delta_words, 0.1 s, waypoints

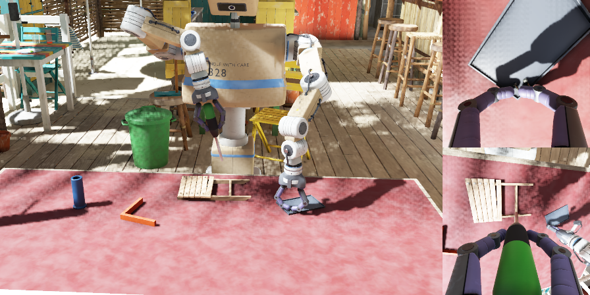R -27 560 1594, 24 97 -4, 97 -25 -6, 28, tips 0 -22 145, 0 23 146. L 246 820 1455, 0 100 0, 90 0 -43, 5, tips 0 11 130, 0 -10 131. Base. Camera 828, 0 37 93, 100 0 0

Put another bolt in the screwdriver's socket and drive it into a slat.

R right 0 close 14t500527488i500461480 L right 2 down 2 cw 1 open 1t500500500i500500500 B500501500
